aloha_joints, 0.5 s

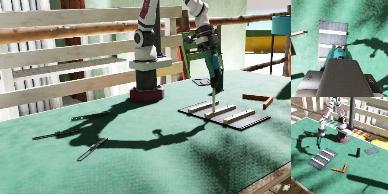R joints 0 17 115 -8 32 -8, 427 4 173, 34 0 -94, 1 -100 0, 27. Camera 1165 -850 396, -78 56 -26, 60 80 -5
[-0.007, 0.295, 2.014, -0.137, 0.556, -0.147, 0.34]

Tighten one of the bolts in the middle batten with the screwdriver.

[-0.007, 0.301, 2.019, -0.136, 0.545, -0.129, 0.00]
